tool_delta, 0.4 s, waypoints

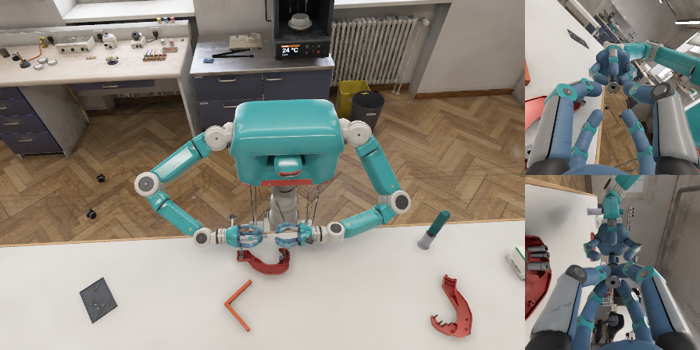R -48 1009 597, 100 0 1, 1 -71 -71, 13, tips 0 -12 123, 12 0 123, 0 14 122, -13 0 123. L 23 1010 597, -100 0 -1, 0 -100 0, 37, tips 0 25 123, 25 0 123, 0 -25 123, -25 0 123. Base. Camera 1930, -3 74 67, 100 4 0

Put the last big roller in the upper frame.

R500500500500500500488t500510495i482500490m499485492r519500489 L499501542500500500501t500500500i500500500m500500500r500500500 B500500500
